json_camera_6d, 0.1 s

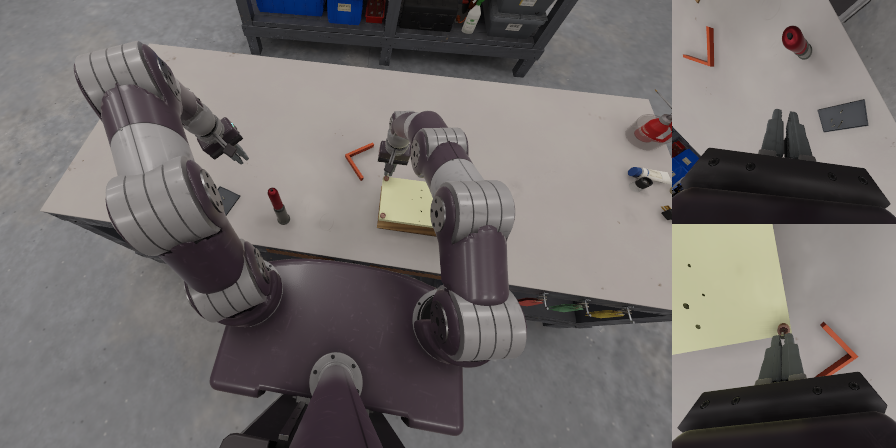R 184 -185 959, 0 40 92, -99 -15 6, 5. L -276 -195 800, 24 26 94, -81 58 5, 9. Base. Camera 938, 0 -40 -92
{"right": {"position": [0.184, -0.185, 0.959], "rotation": [-0.158, 0.904, -0.398, -0.987, -0.146, 0.061], "gripper": 0.005}, "left": {"position": [-0.276, -0.195, 0.800], "rotation": [0.531, 0.773, -0.347, -0.814, 0.579, 0.045], "gripper": 0.009}, "base": [0.000, 0.000, 0.000]}

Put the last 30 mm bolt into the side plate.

{"right": {"position": [0.184, -0.185, 0.959], "rotation": [-0.158, 0.903, -0.399, -0.987, -0.146, 0.061], "gripper": 0.000}, "left": {"position": [-0.315, -0.196, 0.821], "rotation": [0.437, 0.851, -0.291, -0.882, 0.469, 0.047], "gripper": 0.010}, "base": [0.000, 0.000, 0.000]}
